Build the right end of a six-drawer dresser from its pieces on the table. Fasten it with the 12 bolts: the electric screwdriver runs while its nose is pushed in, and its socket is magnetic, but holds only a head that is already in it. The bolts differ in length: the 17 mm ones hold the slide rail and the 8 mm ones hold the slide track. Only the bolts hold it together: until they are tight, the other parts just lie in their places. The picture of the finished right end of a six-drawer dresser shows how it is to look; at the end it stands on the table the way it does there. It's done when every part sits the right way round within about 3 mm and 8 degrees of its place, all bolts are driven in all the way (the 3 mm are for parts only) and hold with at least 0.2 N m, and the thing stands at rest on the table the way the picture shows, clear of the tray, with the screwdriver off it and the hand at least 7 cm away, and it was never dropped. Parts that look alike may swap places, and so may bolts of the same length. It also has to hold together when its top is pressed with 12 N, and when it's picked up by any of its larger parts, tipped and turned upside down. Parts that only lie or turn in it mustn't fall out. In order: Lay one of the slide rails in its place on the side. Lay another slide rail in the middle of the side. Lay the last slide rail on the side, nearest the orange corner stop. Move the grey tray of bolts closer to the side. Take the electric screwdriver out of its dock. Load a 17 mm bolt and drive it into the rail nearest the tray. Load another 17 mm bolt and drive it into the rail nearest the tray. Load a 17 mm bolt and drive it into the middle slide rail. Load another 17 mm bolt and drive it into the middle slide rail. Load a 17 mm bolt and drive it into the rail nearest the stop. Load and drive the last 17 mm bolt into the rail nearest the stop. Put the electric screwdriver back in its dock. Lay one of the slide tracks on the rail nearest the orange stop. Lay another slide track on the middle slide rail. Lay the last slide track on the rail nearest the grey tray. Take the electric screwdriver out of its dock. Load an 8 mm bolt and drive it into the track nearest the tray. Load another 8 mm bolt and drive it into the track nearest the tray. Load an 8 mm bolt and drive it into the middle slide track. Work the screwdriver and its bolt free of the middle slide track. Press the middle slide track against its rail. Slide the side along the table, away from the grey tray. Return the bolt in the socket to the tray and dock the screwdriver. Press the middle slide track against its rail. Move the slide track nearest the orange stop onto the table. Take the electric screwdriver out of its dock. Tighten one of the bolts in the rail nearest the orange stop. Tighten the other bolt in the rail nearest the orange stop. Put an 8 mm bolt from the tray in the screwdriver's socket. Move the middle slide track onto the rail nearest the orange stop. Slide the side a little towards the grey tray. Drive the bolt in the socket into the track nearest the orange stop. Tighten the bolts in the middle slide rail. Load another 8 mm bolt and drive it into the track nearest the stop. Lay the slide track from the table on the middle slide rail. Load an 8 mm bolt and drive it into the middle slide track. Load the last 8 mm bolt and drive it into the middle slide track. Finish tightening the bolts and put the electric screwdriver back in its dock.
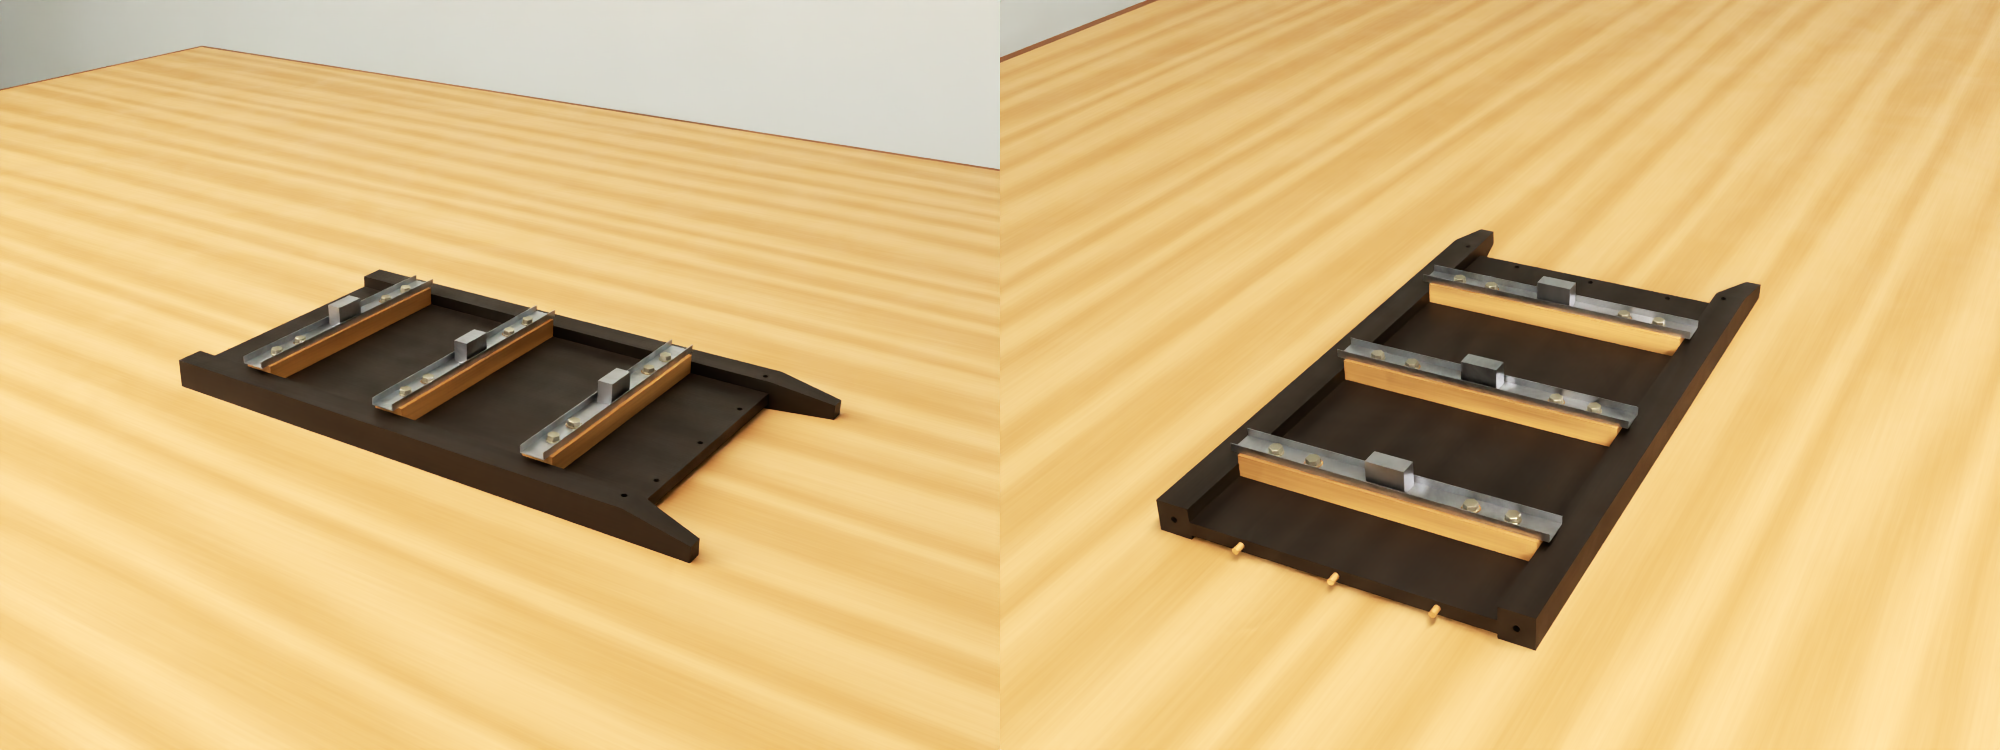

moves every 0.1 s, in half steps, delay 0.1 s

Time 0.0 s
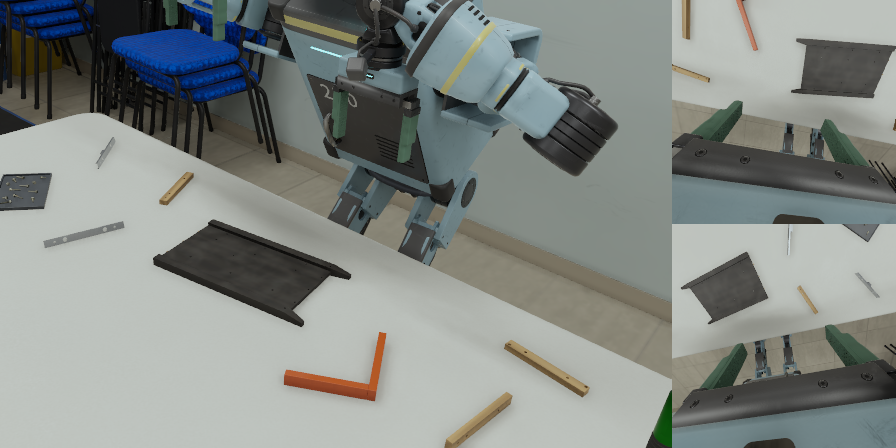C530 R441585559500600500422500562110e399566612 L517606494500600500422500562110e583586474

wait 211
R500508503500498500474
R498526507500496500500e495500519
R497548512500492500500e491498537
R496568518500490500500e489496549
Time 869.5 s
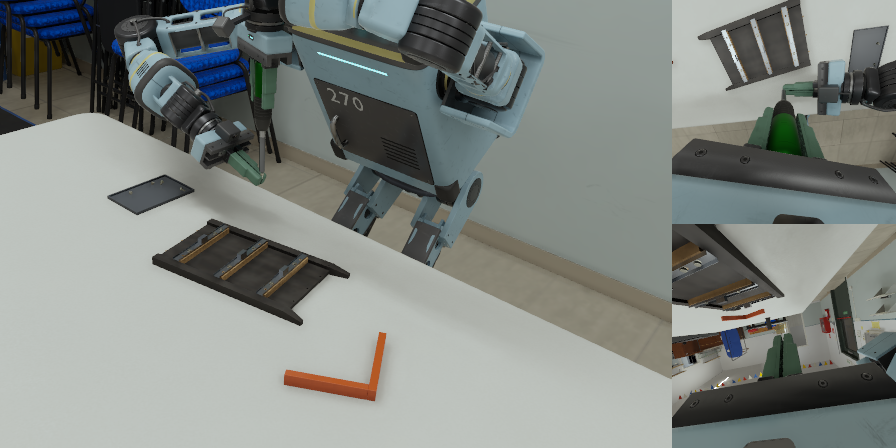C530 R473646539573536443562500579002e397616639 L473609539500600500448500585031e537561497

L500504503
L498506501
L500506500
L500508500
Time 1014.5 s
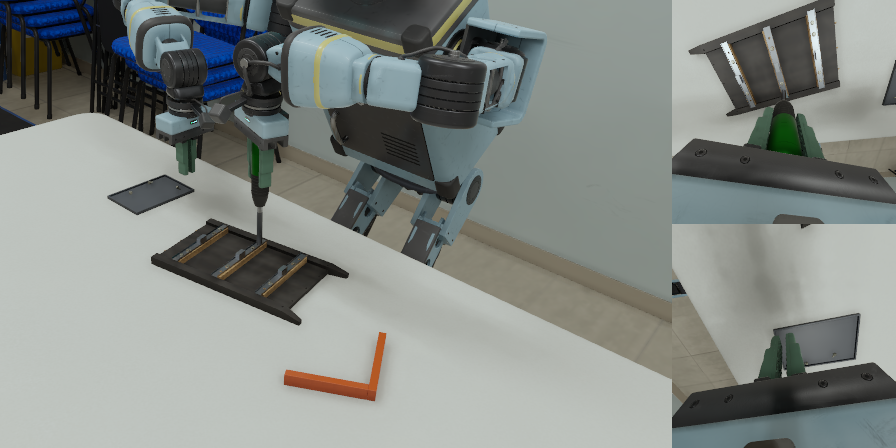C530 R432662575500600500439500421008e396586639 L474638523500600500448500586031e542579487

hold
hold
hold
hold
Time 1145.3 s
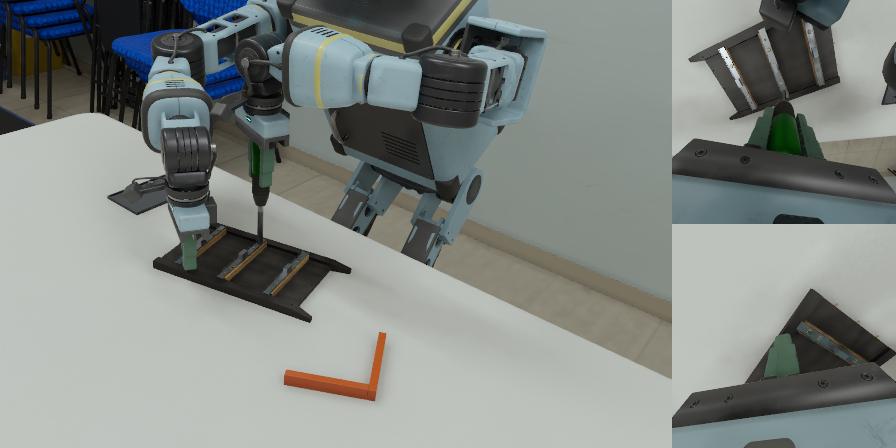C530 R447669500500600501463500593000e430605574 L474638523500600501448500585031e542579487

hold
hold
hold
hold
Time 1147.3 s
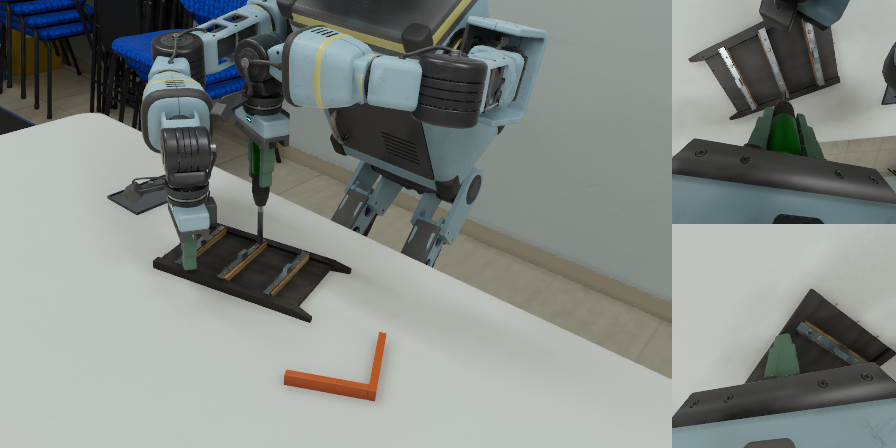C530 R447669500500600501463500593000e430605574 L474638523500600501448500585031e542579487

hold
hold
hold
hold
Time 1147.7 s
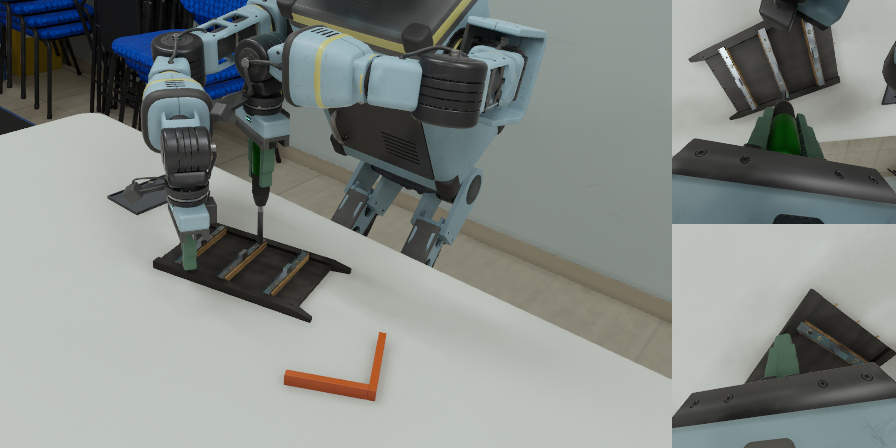C530 R447669500500600501463500593000e430605574 L474638523500600501448500585031e542579487

hold
hold
hold
R498490501
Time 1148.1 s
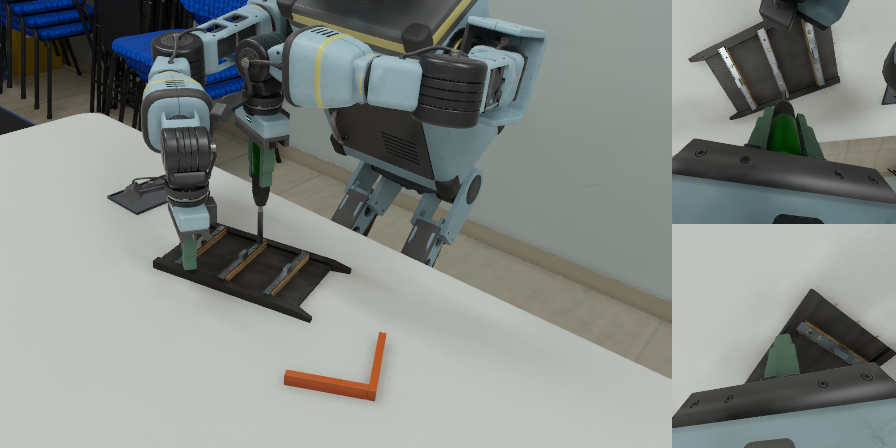C530 R447669500500600501463500593000e430605574 L474638523500600501448500585031e542579487

R492472503
R482448506497502500524
R471428512493508495500
R466432524485520487500
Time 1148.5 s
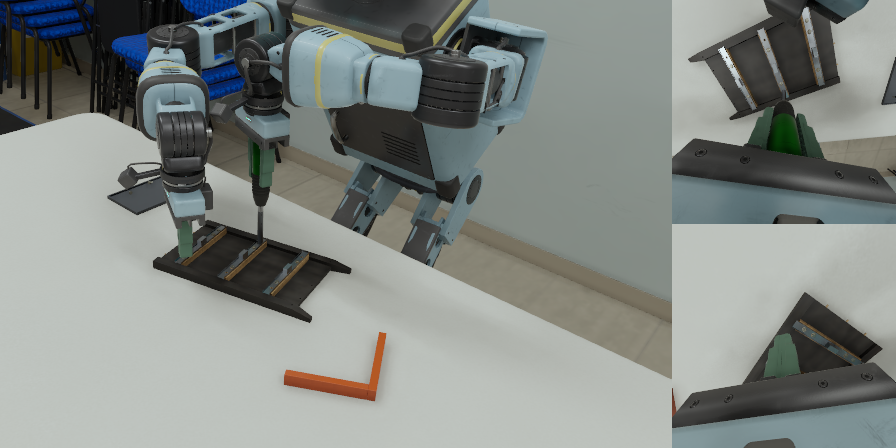C530 R444662501501600499464501593006e428602576 L474638523500600501448499585031e542579487

R466458534471536477500
R468476543464548467500
R471482543465552462500
R479482542465550456500
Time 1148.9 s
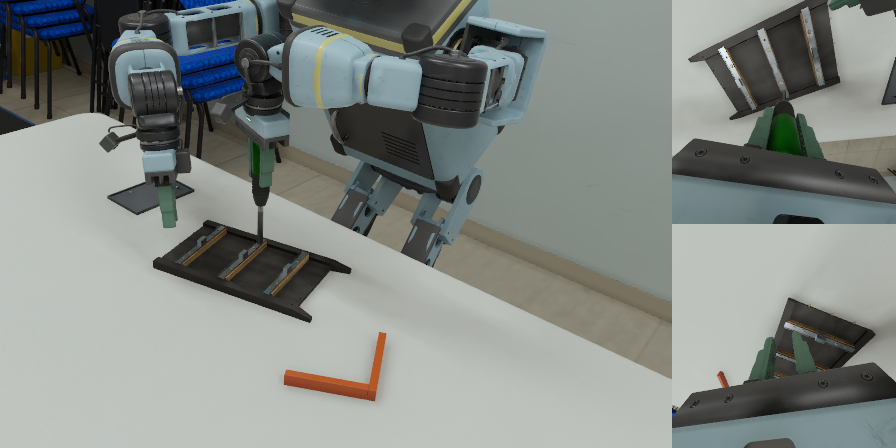C530 R437653508515596476494526597024e411601593 L474638523500600501448500585031e542579487

R490486539467548452500
R504490540472546448500
R523494543474542444500
R546498545474538441500
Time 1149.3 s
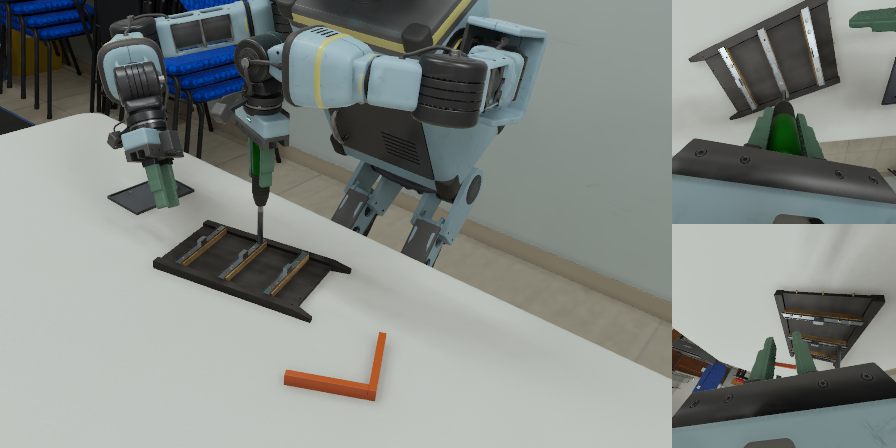C530 R436650517533578447539540583024e400610618 L474638523500600501448500585031e542579487

R567502547477534442500e498546595
R582504550479530440500
R588506553480526439500
R585506550483520440500
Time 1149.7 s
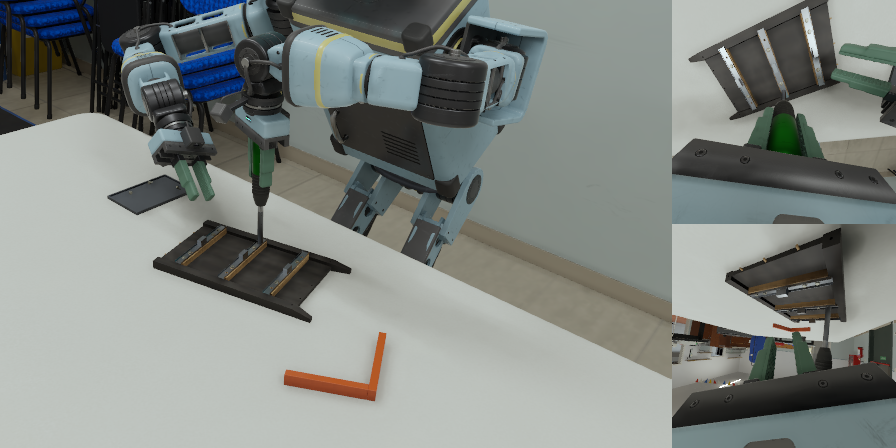C530 R451650527545550426573527563024e400620639 L474638523500600501448499585031e542579487

R580506541484514444500
R567508524488510456500
R548514503493506472500
R533518484496502485500
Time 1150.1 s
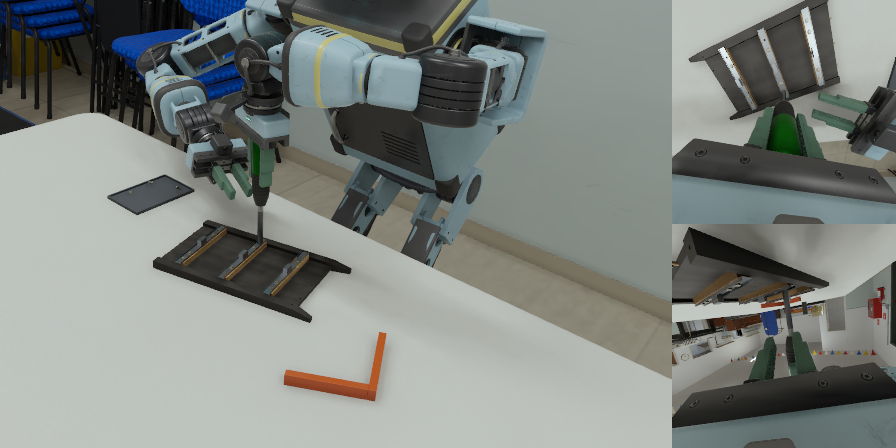C530 R466652535550524417585503553024e406634650 L474638523500600500448500585031e542579487

R523520474498500494500
R519520472
R518518471
R513514477
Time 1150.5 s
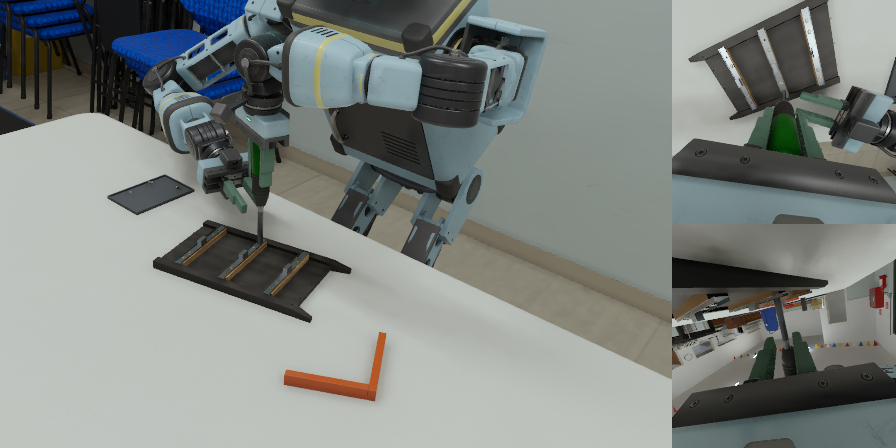C530 R471656529551521417585500552024e411642646 L474638523500600501448500585031e542579487

hold
R502502499
hold
hold
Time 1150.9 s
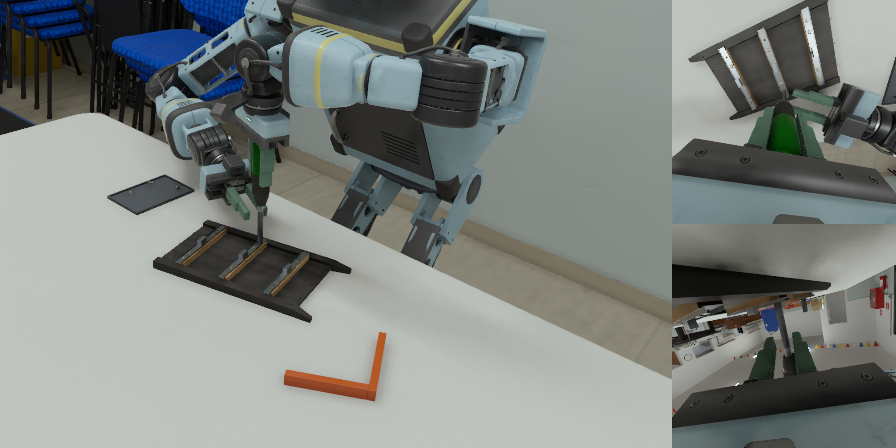C530 R472657527551521417585500552024e412645643 L474638523500600501448500585031e542579487

hold
hold
hold
hold
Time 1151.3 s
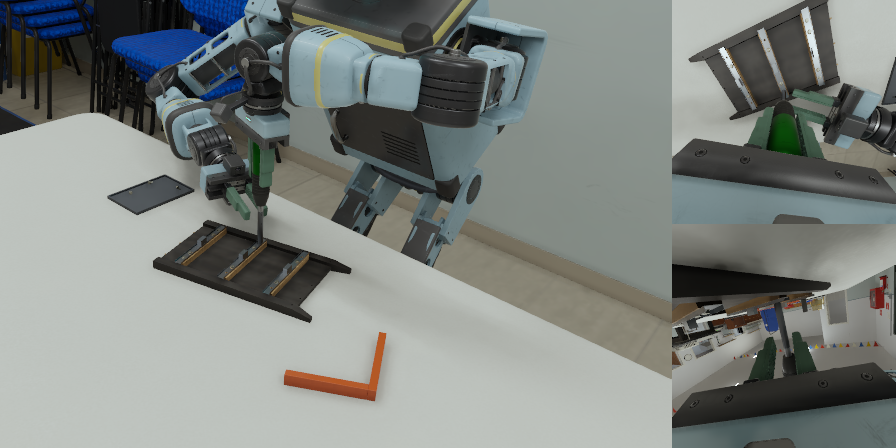C530 R472657527551521417585500552024e413645643 L474638523500600501448500585031e542579487

hold
hold
hold
hold
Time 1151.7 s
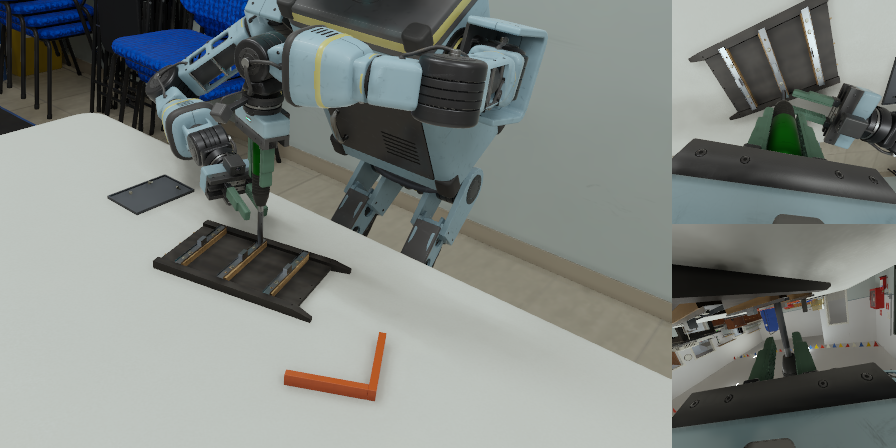C530 R472657527551521417585500552024e413645643 L474638523500600501448500585031e542579487

hold
hold
hold
hold
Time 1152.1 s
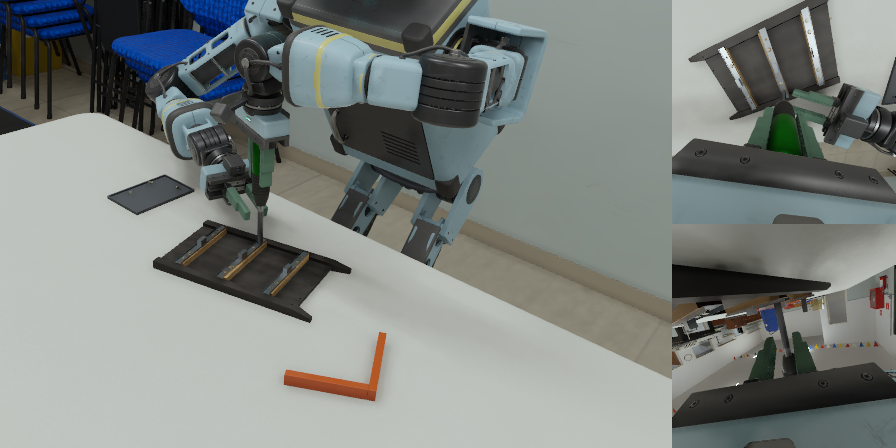C530 R472657527551521417585500552024e412645643 L474638523500600501448500585031e542579487

hold
hold
hold
hold
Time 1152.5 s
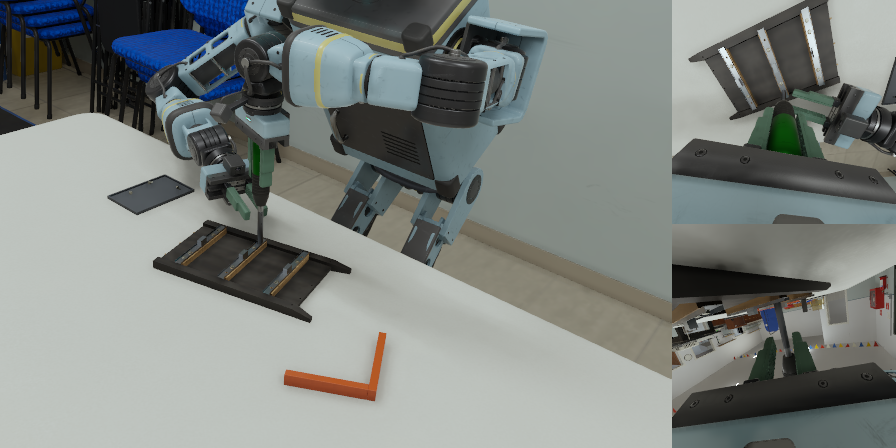C530 R472657527551521417585500552024e412645643 L474638523500600501448500585031e542579487

hold
hold
hold
hold
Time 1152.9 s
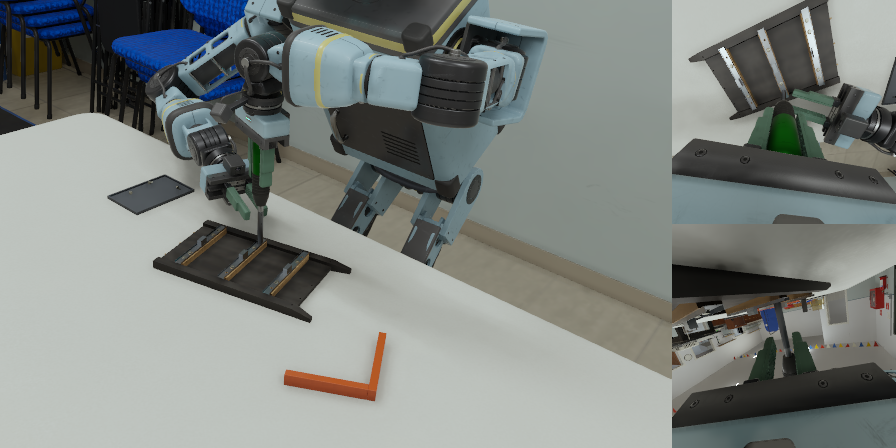C530 R472657527551521417585500552024e412645643 L474638523500600501448500585031e542579487

hold
hold
hold
hold
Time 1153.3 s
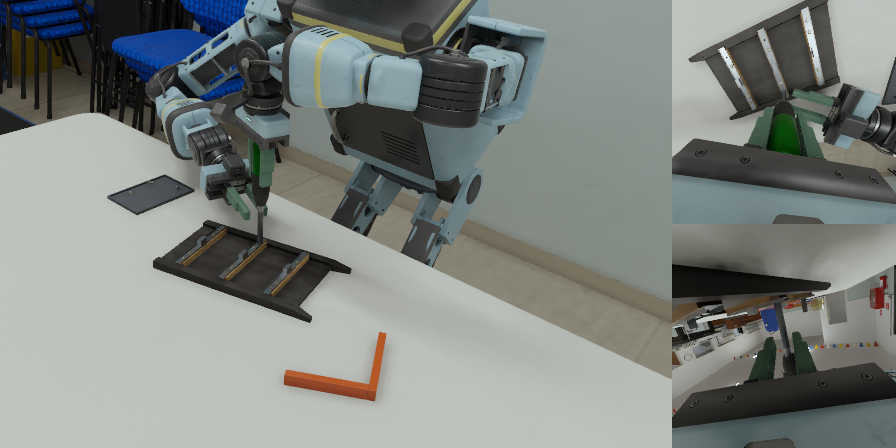C530 R472657527551521417585500552024e412645643 L474638523500600501448500585031e542579487

hold
hold
hold
hold
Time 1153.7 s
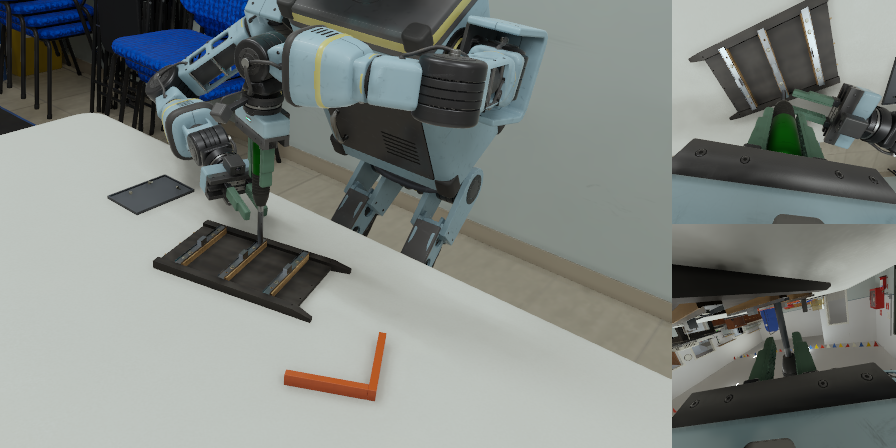C530 R472657527551521417585500552024e412645643 L474638523500600501448500585031e542579487

hold
hold
hold
hold
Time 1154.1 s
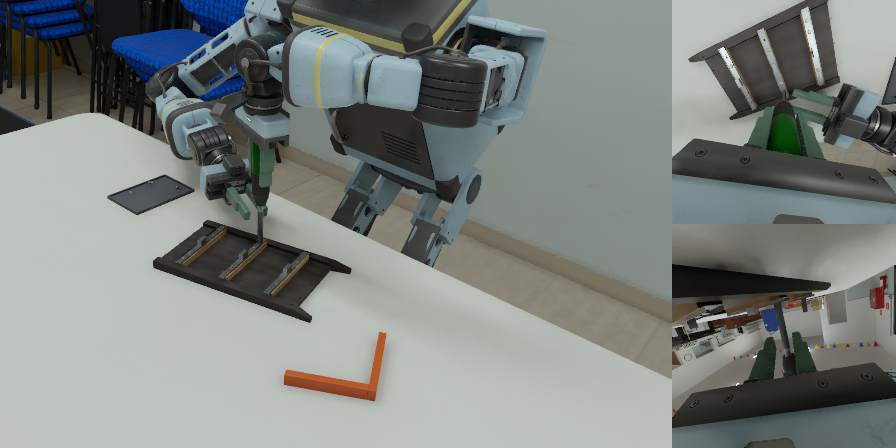C530 R472657527551521417585500552024e412645643 L474638523500600501448500585031e542579487

hold
hold
hold
hold
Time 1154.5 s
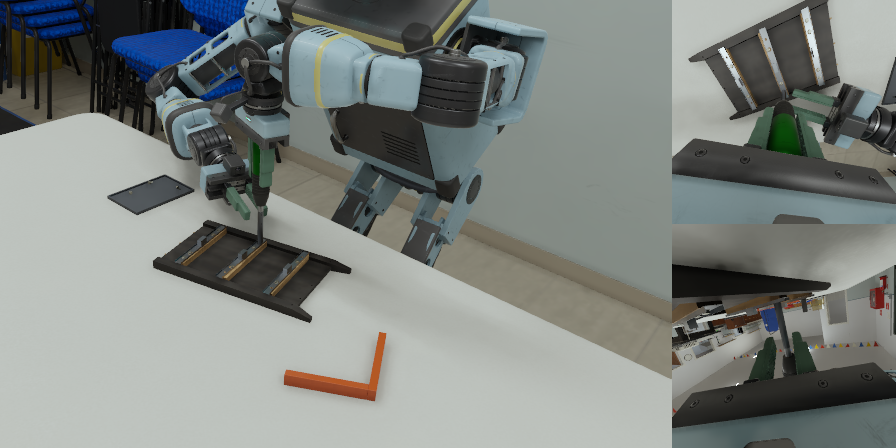C530 R472657527551521417585500552024e412645643 L474638523500600501448500585031e542579487

hold
hold
hold
hold
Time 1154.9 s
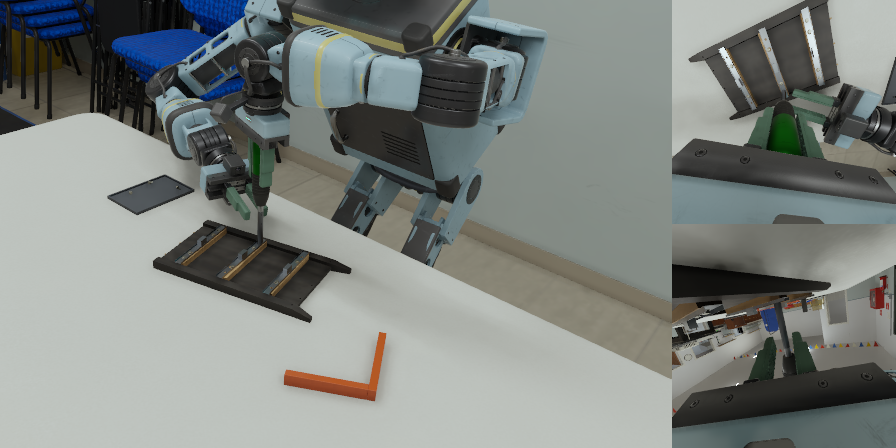C530 R472657527551521417585500552024e412645643 L474638523500600501448500585031e542579487

hold
hold
hold
R503502495e499500493
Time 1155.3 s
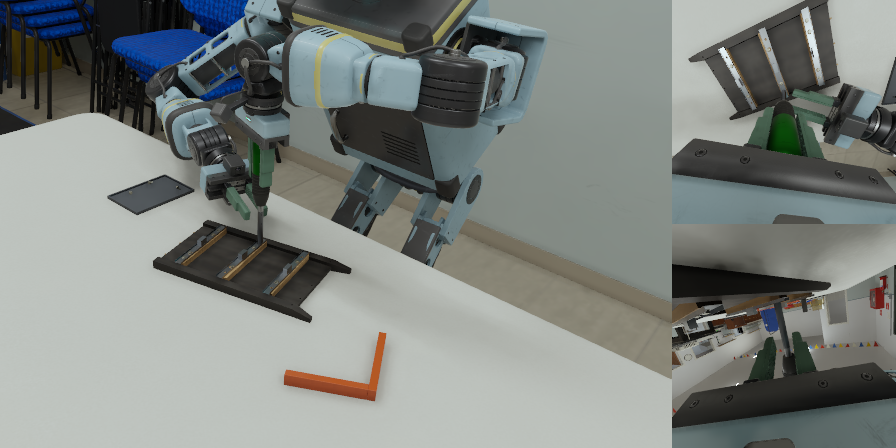C530 R472657527551521417585500552024e412645643 L474638523500600501448500585031e542579487

R509504488
R510502484
R509500485500500500493
R507500487
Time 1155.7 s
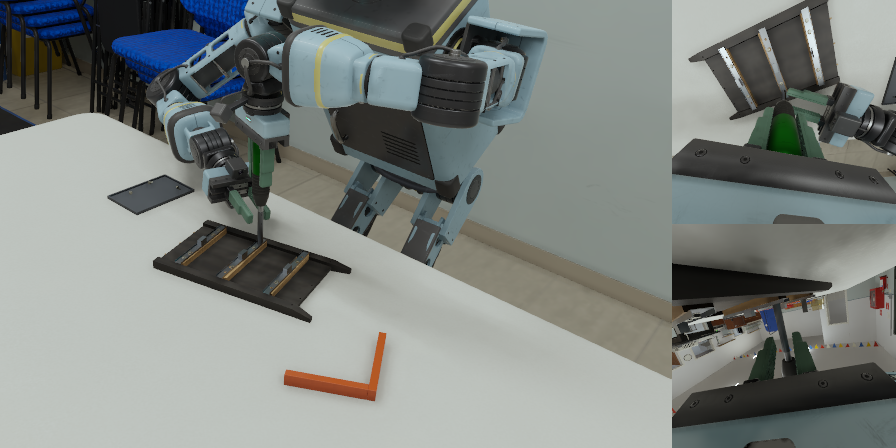C530 R474657525551521417585500552024e413646641 L474638523500600501448500585031e542579487

R510500487
R505500491
R502500496
hold
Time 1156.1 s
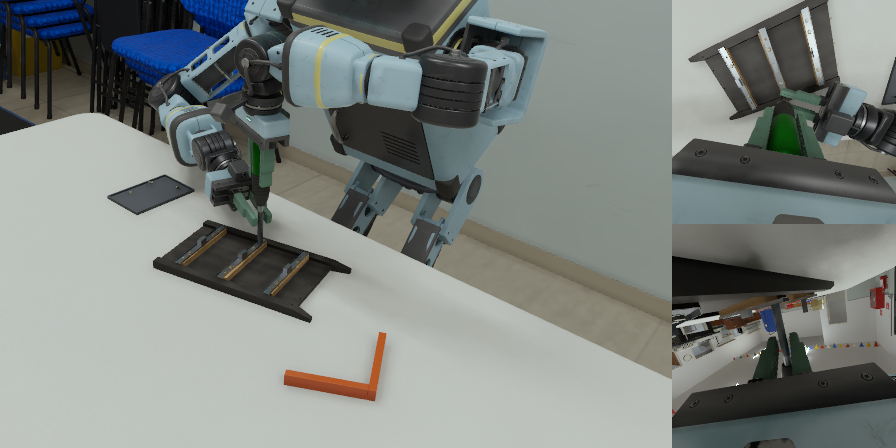C530 R475657522551521417585500552017e415648638 L474638523500600501448500585031e542579487

hold
hold
hold
hold
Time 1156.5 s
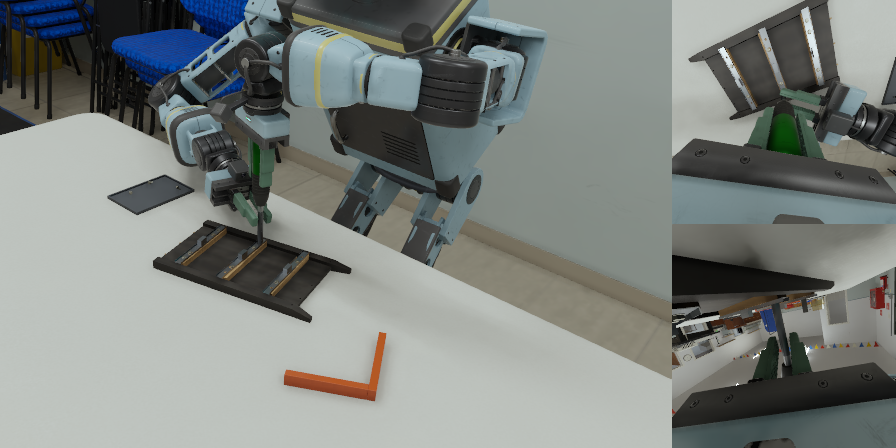C530 R475657522551521417585500552017e415648638 L474638523500600501448500585031e542579487

hold
hold
hold
hold
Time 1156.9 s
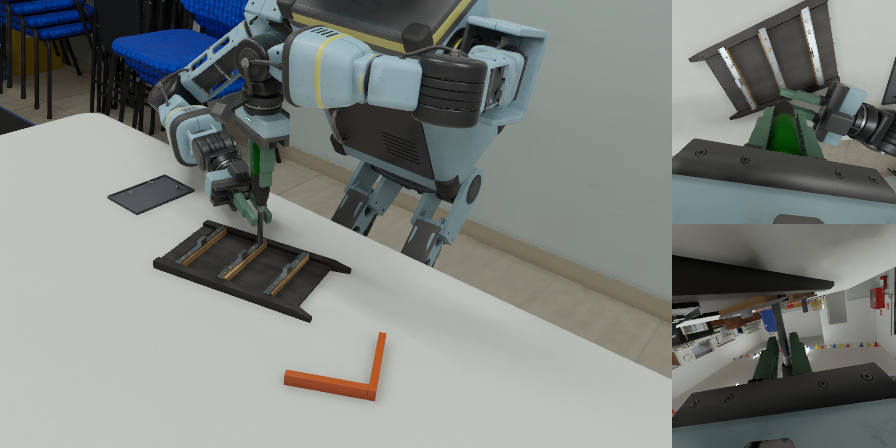C530 R475657522551521417585500552017e415648638 L474638523500600501448500585031e542579487

hold
hold
hold
hold
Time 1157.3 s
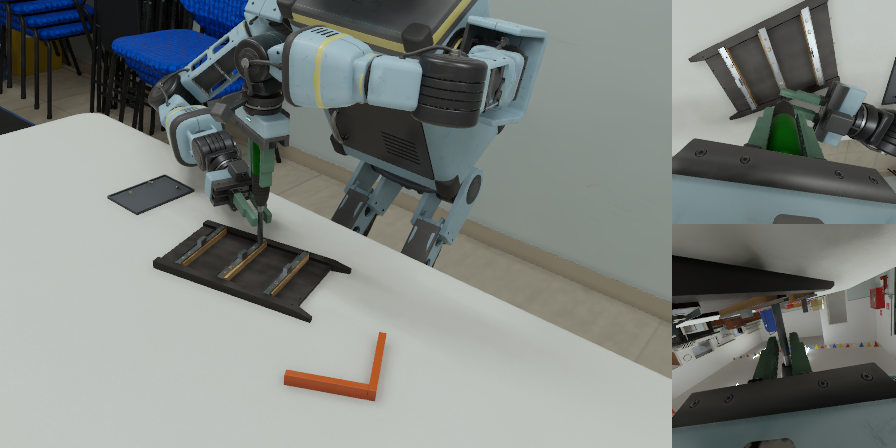C530 R475657522551521417585500552017e415648638 L474638523500600501448500585031e542579487

hold
hold
hold
hold
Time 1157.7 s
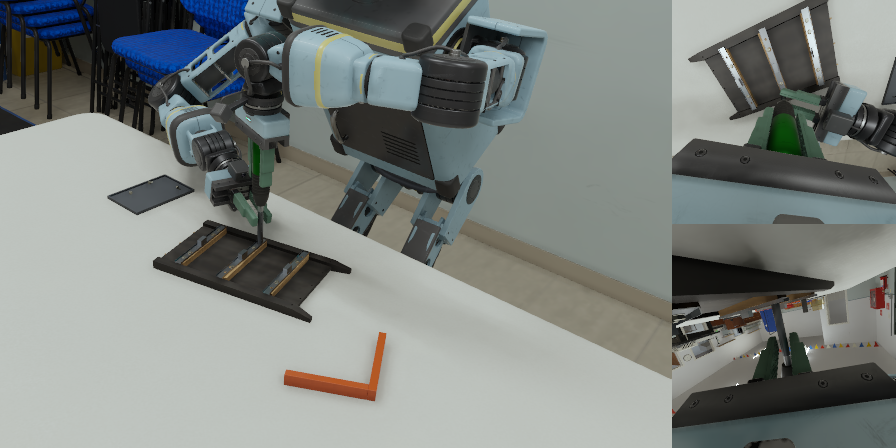C530 R475657522551521417585500552017e415648638 L474638523500600501448500585031e542579487

hold
hold
hold
hold
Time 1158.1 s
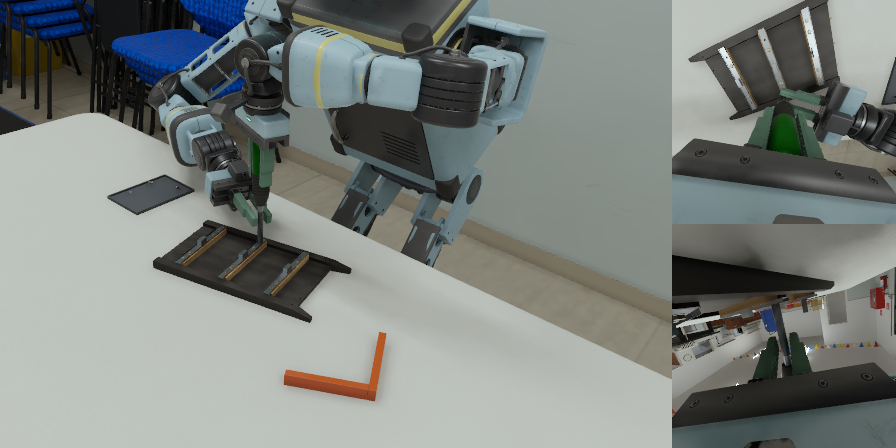C530 R475657522551521417585500552017e415648638 L474638523500600501448500585031e542579487

hold
hold
hold
hold
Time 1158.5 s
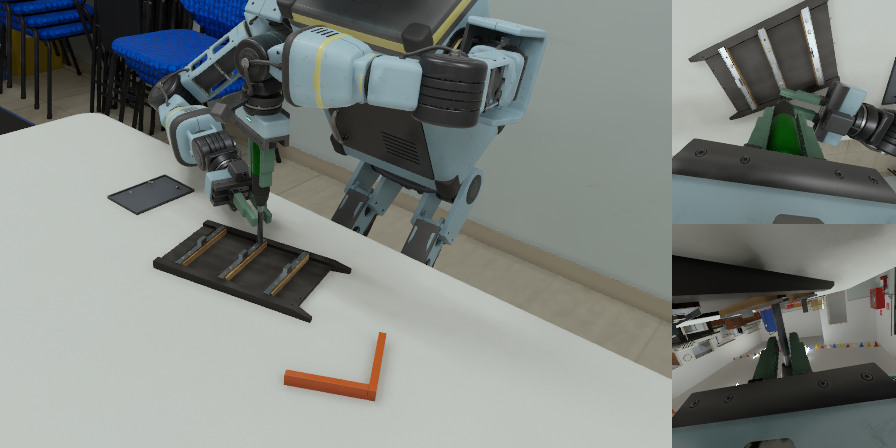C530 R475657522551521417585500552017e415648638 L474638523500600501448500585031e542579487

hold
hold
hold
hold
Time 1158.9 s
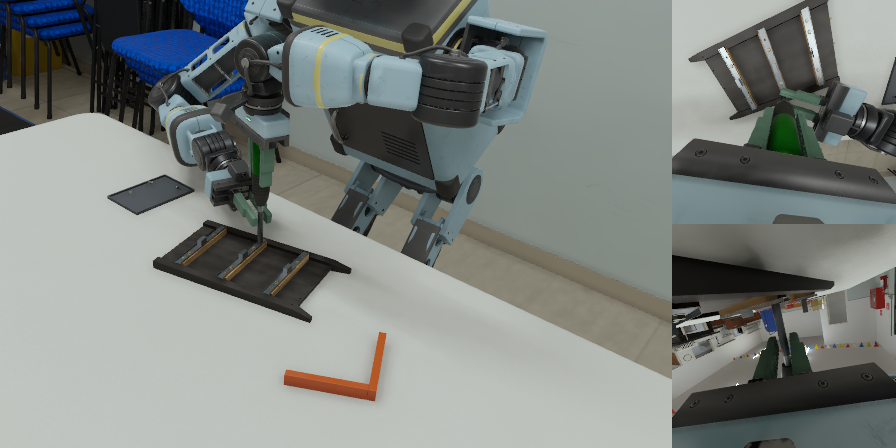C530 R475657522551521417585500552017e415648638 L474638523500600501448500585031e542579487

hold
R500500500500500500483
hold
hold
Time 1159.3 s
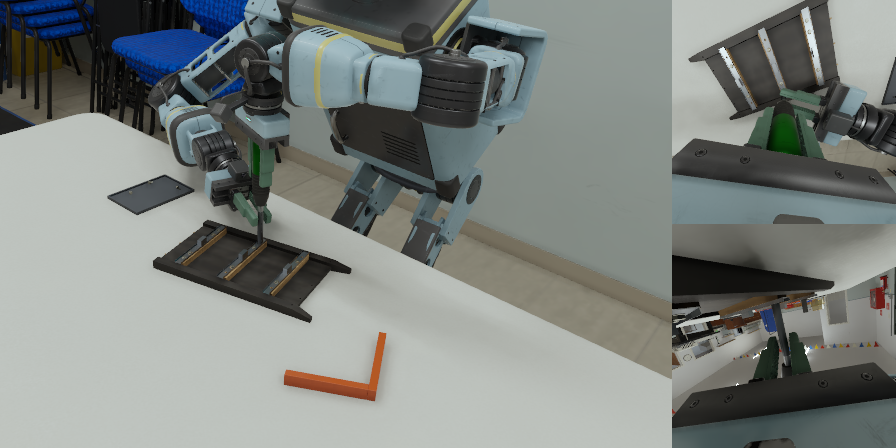C530 R475657522551521417585500552010e415648638 L474638523500600501448500585031e542579487

hold
hold
R500500500498500501500
R501500502498498501500
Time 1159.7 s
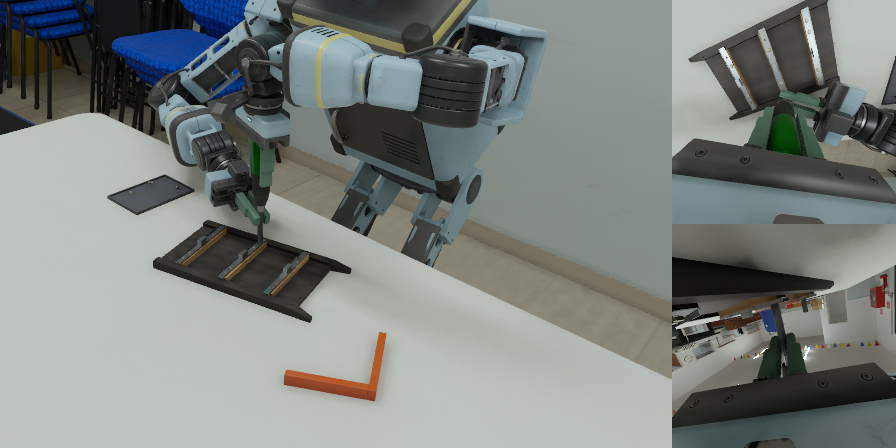C530 R475657522551521417585499552009e415648638 L474638523500600500448500585031e542579487

R504500502498492501500
R504500502498488501500
R501500502500488503500e470456481
R502500503500486503500e476464483
